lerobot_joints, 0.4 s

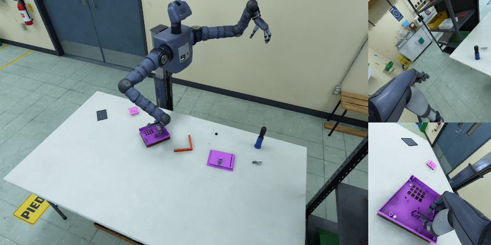R joints 1 85 -35 100 99 -85 -145, 250 -477 835, 4 -3 -100, -89 45 -5, 9, tips 15 29 124, 15 64 126, 7 43 74, -10 41 66, -21 39 59. L joints 90 42 -37 93 62 -115 32, 556 286 1318, 0 0 -100, -100 0 0, 96, tips 15 12 123, 21 -106 124, 4 -106 125, -13 -107 122, -28 -104 102. Torso joints 746. Base. Camera 1050 -1250 2042, -42 56 -71, 80 60 0
{"right_j1.pos": 1.1, "right_j2.pos": 84.5, "right_j3.pos": -35.1, "right_j4.pos": 99.7, "right_j5.pos": 98.8, "right_j6.pos": -85.3, "right_j7.pos": -145.0, "right_grip.pos": 10, "right_thumb_x.pos": 15.0, "right_thumb_y.pos": 29.5, "right_thumb_z.pos": 124.2, "right_index_x.pos": 15.5, "right_index_y.pos": 64.4, "right_index_z.pos": 125.8, "right_middle_x.pos": 6.7, "right_middle_y.pos": 43.0, "right_middle_z.pos": 73.7, "right_ring_x.pos": -9.8, "right_ring_y.pos": 40.7, "right_ring_z.pos": 65.6, "right_little_x.pos": -21.4, "right_little_y.pos": 39.2, "right_little_z.pos": 59.4, "left_j1.pos": 90.4, "left_j2.pos": 42.0, "left_j3.pos": -37.2, "left_j4.pos": 92.7, "left_j5.pos": 62.2, "left_j6.pos": -114.8, "left_j7.pos": 31.9, "left_grip.pos": 100, "left_thumb_x.pos": 15.1, "left_thumb_y.pos": 12.0, "left_thumb_z.pos": 123.1, "left_index_x.pos": 21.1, "left_index_y.pos": -105.7, "left_index_z.pos": 124.2, "left_middle_x.pos": 4.0, "left_middle_y.pos": -106.2, "left_middle_z.pos": 125.3, "left_ring_x.pos": -12.5, "left_ring_y.pos": -106.9, "left_ring_z.pos": 121.5, "left_little_x.pos": -28.1, "left_little_y.pos": -104.4, "left_little_z.pos": 102.2, "t1.pos": 746.4, "forward.pos": 0.0, "left.pos": 0.0, "turn_left.pos": 0.0}

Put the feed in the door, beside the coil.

{"right_j1.pos": -1.3, "right_j2.pos": 96.3, "right_j3.pos": -37.2, "right_j4.pos": 107.9, "right_j5.pos": 105.7, "right_j6.pos": -64.6, "right_j7.pos": -137.4, "right_grip.pos": 10, "right_thumb_x.pos": 15.1, "right_thumb_y.pos": 29.4, "right_thumb_z.pos": 124.2, "right_index_x.pos": 15.4, "right_index_y.pos": 63.7, "right_index_z.pos": 125.7, "right_middle_x.pos": 6.6, "right_middle_y.pos": 43.1, "right_middle_z.pos": 73.9, "right_ring_x.pos": -9.8, "right_ring_y.pos": 40.5, "right_ring_z.pos": 65.4, "right_little_x.pos": -21.2, "right_little_y.pos": 39.2, "right_little_z.pos": 59.4, "left_j1.pos": 90.4, "left_j2.pos": 42.0, "left_j3.pos": -37.2, "left_j4.pos": 92.6, "left_j5.pos": 62.2, "left_j6.pos": -114.8, "left_j7.pos": 32.0, "left_grip.pos": 100, "left_thumb_x.pos": 15.0, "left_thumb_y.pos": 12.0, "left_thumb_z.pos": 123.1, "left_index_x.pos": 21.1, "left_index_y.pos": -105.7, "left_index_z.pos": 124.2, "left_middle_x.pos": 4.0, "left_middle_y.pos": -106.2, "left_middle_z.pos": 125.3, "left_ring_x.pos": -12.6, "left_ring_y.pos": -106.9, "left_ring_z.pos": 121.5, "left_little_x.pos": -28.1, "left_little_y.pos": -104.4, "left_little_z.pos": 102.2, "t1.pos": 746.3, "forward.pos": 0.0, "left.pos": 0.0, "turn_left.pos": 0.0}
